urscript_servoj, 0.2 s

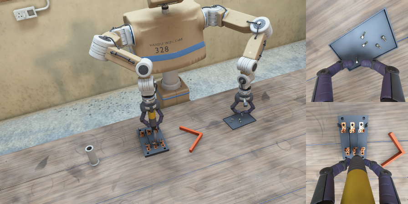R joints 113 24 -125 97 -61 16 76, 420 -235 150, 1 1 -100, 8 100 1, 26, tips 0 -22 146, 0 21 146. L joints 94 28 -127 91 -54 1 -141, 401 268 19, 0 0 -100, -40 -92 0, 14, tips 0 16 130, 0 -15 130. Torso joints 494. Base. Camera 1372 -416 1025, -78 16 -61, 29 95 -12
servoj([1.9803, 0.4237, -2.1859, 1.7004, -1.0710, 0.2815, 1.3276]) # right
rq_move(203) # right
set_thumb([0.000, -0.022, 0.146]) # right
set_index([0.000, 0.021, 0.146]) # right
servoj([1.6343, 0.4868, -2.2117, 1.5870, -0.9468, 0.0243, -2.4570]) # left
rq_move(226) # left
set_thumb([0.000, 0.016, 0.130]) # left
set_index([0.000, -0.015, 0.130]) # left
set_torso([0.494])
set_base([0.000, 0.000, 0.0000])

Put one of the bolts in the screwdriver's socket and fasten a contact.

servoj([1.9830, 0.4292, -2.1848, 1.7042, -1.0708, 0.2827, 1.3260]) # right
rq_move(233) # right
set_thumb([0.000, 0.000, 0.137]) # right
set_index([0.000, -0.011, 0.131]) # right
set_thumb([0.000, 0.016, 0.129]) # left
